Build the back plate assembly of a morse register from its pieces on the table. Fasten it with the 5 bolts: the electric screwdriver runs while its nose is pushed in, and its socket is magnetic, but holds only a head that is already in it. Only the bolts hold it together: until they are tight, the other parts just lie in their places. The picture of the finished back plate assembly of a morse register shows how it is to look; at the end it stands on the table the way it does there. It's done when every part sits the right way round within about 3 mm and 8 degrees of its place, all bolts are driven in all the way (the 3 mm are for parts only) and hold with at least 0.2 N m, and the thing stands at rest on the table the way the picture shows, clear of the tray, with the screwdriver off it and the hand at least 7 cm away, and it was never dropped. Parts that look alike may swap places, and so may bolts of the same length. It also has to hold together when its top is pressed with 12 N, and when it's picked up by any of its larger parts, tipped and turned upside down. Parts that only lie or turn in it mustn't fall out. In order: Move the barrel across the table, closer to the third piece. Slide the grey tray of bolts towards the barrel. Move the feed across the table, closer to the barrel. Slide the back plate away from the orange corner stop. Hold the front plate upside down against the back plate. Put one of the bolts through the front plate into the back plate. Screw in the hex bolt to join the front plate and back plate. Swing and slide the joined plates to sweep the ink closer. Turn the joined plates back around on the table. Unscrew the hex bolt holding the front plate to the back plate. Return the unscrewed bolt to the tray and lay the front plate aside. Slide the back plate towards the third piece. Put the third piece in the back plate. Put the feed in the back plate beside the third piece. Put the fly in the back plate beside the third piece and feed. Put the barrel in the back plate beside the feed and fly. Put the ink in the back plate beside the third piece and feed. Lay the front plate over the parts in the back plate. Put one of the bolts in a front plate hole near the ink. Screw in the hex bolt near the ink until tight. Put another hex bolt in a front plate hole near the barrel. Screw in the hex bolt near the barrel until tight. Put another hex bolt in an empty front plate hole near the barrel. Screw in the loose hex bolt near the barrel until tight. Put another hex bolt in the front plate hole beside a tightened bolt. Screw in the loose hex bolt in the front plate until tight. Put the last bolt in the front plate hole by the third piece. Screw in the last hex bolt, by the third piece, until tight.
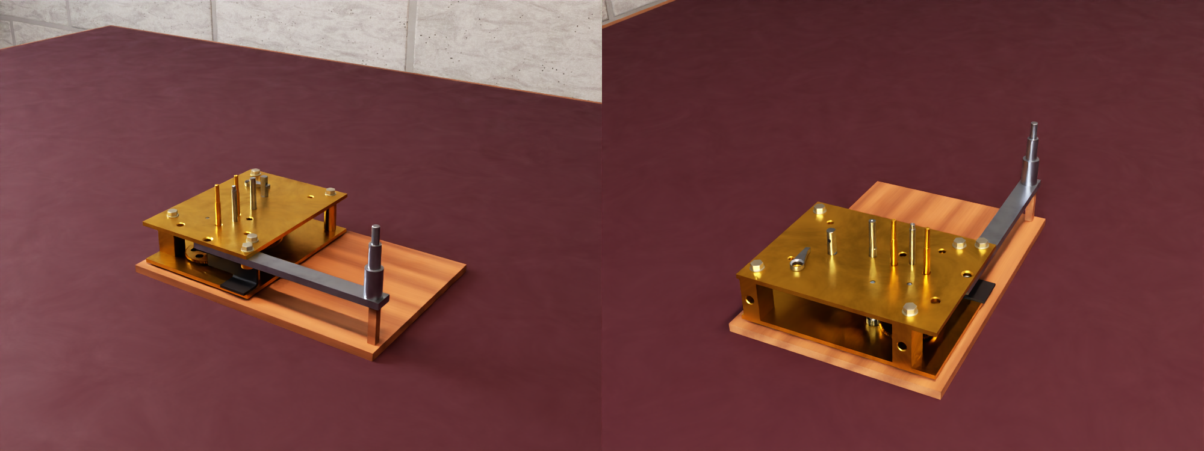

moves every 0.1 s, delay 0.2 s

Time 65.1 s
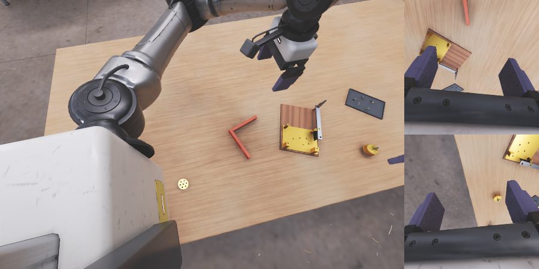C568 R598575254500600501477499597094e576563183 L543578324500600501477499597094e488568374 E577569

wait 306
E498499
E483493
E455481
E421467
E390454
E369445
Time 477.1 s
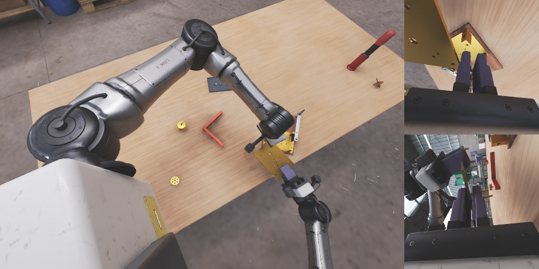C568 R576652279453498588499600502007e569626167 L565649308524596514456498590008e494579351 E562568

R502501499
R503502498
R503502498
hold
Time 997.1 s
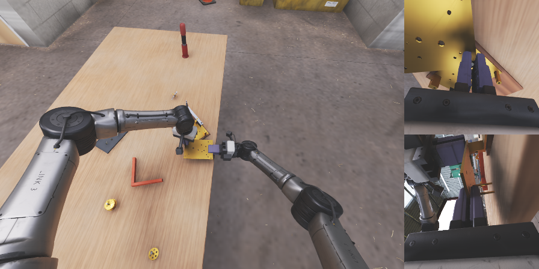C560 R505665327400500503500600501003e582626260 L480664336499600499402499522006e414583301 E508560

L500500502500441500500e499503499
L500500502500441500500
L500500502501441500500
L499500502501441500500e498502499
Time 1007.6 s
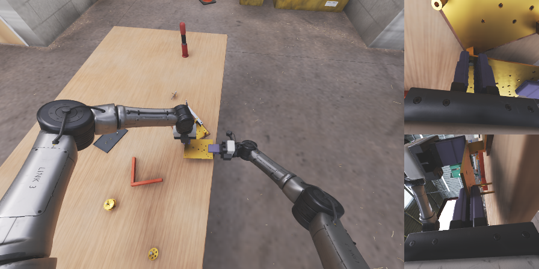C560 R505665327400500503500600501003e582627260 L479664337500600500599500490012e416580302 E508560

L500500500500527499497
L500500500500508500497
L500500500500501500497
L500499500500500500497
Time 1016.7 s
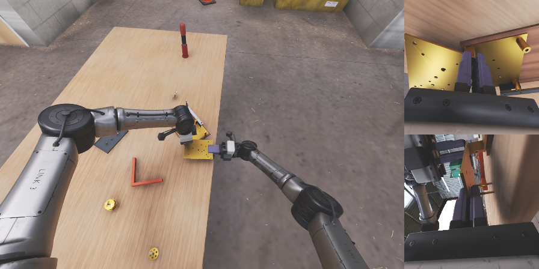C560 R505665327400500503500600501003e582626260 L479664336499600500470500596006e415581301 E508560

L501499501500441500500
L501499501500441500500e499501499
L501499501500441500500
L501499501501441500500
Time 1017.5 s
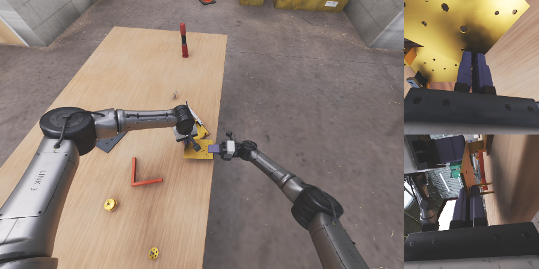C560 R505665327400500503500600501003e582626260 L480664337499600499411499454006e415584301 E508560

L500499501500441500506
L500499500501456500500e498501500
L500499500501480500500
L500500500500495500500
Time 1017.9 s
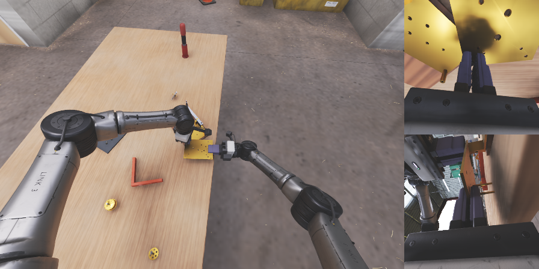C560 R505665327400500503500600501003e581626260 L480664337500600499476499403007e414586300 E508560

hold
L499501500500516500500
L499501500500539500500
L500500500500554500500e502496501
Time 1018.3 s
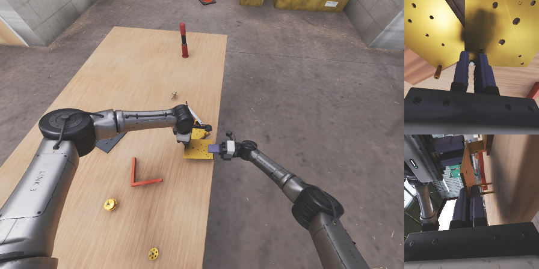C560 R505665327400500503500600501003e582626260 L480663337500600500483500401012e414585300 E508560

L500500500500558500500
L500500501500559500500
L500501500500559500500e502497501
L501500500500559500500
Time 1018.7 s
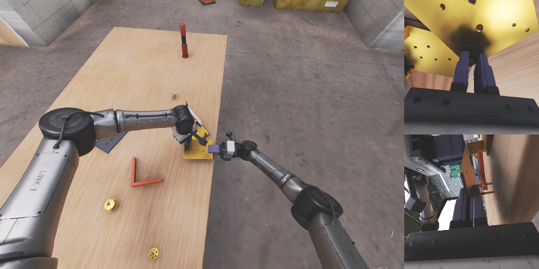C560 R505665327400500503500600501003e581626260 L480664337500600500419500442012e414584301 E508560

L501500500500559500500
L500500500500559500500e502497502
L500500500500559500500
L500499500500559500500
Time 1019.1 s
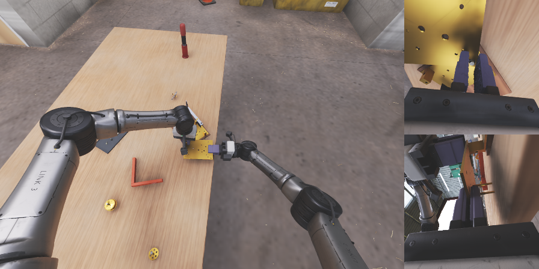C560 R505666327400500503500600501003e581626260 L480664337500600500403500525012e414584301 E508560

L500499500500559500500e502496501
L500500500500559500500
L500500500500559500500
L500501500500559500500e501498501
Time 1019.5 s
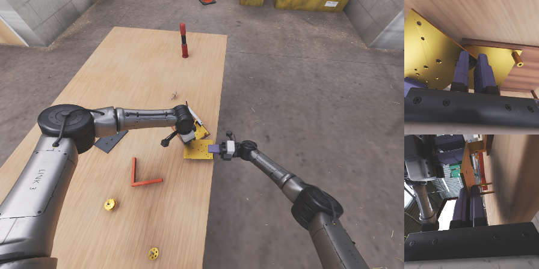C560 R505665327400500503501600501003e582626260 L479664336500600500457500590012e415582301 E508560

L500500500501559500500
L501499500501559500500
L500499500500559500500e502496501
L500500500500559500500
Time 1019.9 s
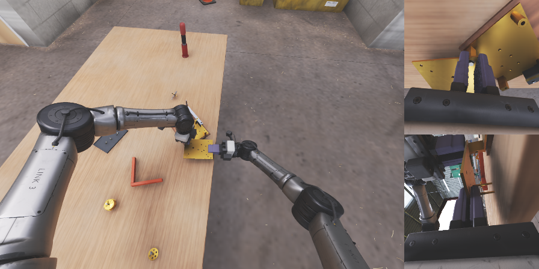C560 R505665327400500503500600501003e582626260 L479663336500600501542499591012e415580302 E508560

L500500500500559500500
L500501499500558500500e501499500
L500501500500558500500
L500500501500559500500
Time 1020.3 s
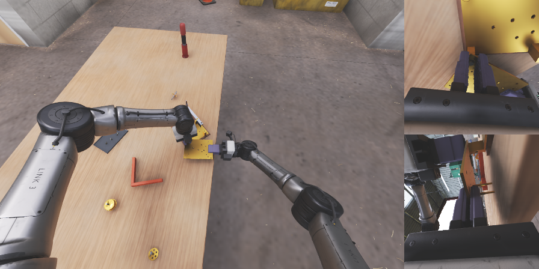C560 R505665327400500503500600501003e582626260 L479664337500600500597500526012e415580302 E508560

L499501500500559500497e501498501
L500500500500544500505
L500500500500520500500
L500500500500505500500
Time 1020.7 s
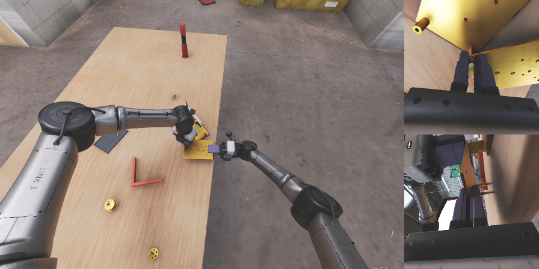C560 R505665327400500503500600501003e581626260 L479664337500600500584499445012e416580302 E508560

L500500499500501500505
L500500499500500500500
hold
L500500500500484500500
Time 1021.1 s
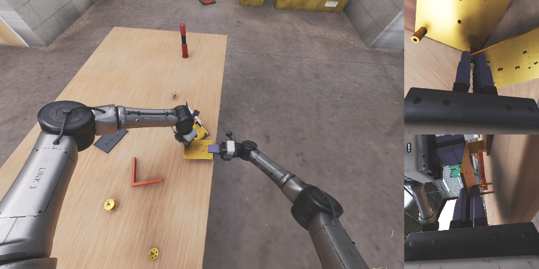C560 R505665327400500503500600501003e582626260 L479664337500600500578500437008e416579302 E508560

L500500499500461500500
L500500500500446500500e499500500
L500500500500442500500
L500500500500441500500
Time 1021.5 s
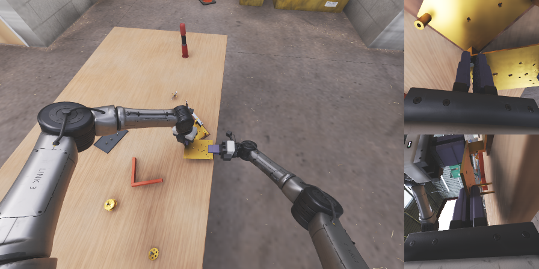C560 R505665327400500503500600501003e582626260 L479664337501600500595500470008e416580302 E508560

L500500500500441500500e500500499
L500499500500441500500
L501499500500441500500
L501499500500441499500e499501500
